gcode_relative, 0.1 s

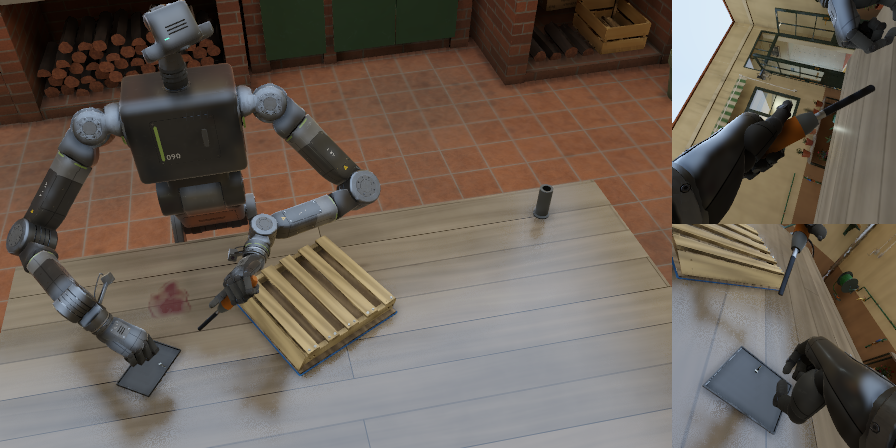R 466 -183 74, -3 2 -100, 45 89 0, 3, tips 18 34 107, 18 60 108, 6 44 74, -10 41 66, -22 39 59. L 500 87 203, 83 8 -55, -45 69 -57, 0, tips 65 -96 79, 21 -30 70, 6 -28 60, -11 -27 53, -27 -36 65. Base. Camera 1534 154 1415, -72 11 -68, 19 98 -4

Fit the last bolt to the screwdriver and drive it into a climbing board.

T1 G91 G1 X-0.1 Y4.8 Z-5.5 A0.3 B-0.1 C7.5 S2.6
